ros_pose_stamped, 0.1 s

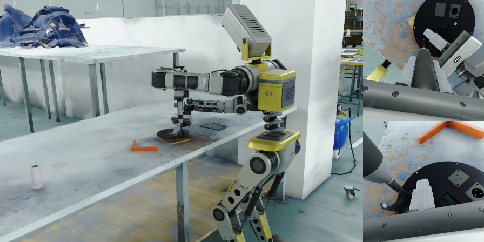R 470 98 43, -14 81 -57, 98 17 0, 0. L 434 86 167, 0 -1 -100, 53 -85 1, 30. Base. Camera -794 1528 649, 62 -73 -27, -77 -64 -3
right_pose: {position: {x: 0.4704, y: 0.0978, z: 0.0431}, orientation: {x: -0.569, y: -0.679, z: -0.299, w: 0.354}}
right_gripper: {position: 0.0000}
left_pose: {position: {x: 0.4340, y: 0.0857, z: 0.1671}, orientation: {x: 0.961, y: 0.277, z: 0.000, w: 0.003}}
left_gripper: {position: 0.0302}
base: {forward: 0.0000, left: 0.0000, turn_left: 0.000}

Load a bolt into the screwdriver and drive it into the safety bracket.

right_pose: {position: {x: 0.4703, y: 0.0976, z: 0.0413}, orientation: {x: -0.570, y: -0.680, z: -0.297, w: 0.353}}
left_pose: {position: {x: 0.4340, y: 0.0857, z: 0.1622}, orientation: {x: 0.961, y: 0.276, z: -0.002, w: 0.004}}
left_gripper: {position: 0.0203}
